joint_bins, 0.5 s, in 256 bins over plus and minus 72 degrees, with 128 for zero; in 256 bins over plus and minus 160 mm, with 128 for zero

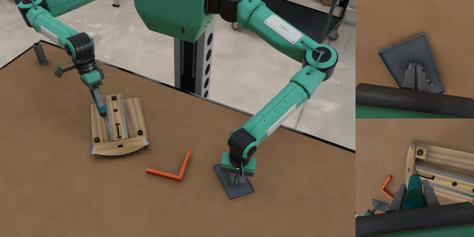R joints 83 30 -81 102 -99 77 -78, 600 -26 210, 16 30 -94, -47 -81 -34, 34. L joints 74 69 -96 92 -97 69 40, 552 495 15, 1 0 -100, 26 -96 0, 2. Torso joints 609. Base. Camera 1224 630 1034, -60 -33 -73, -47 88 0

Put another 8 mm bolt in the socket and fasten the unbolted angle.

129 125 128 127 128 130 130 3 129 129 129 129 128 130 128 10 128 128 128 128
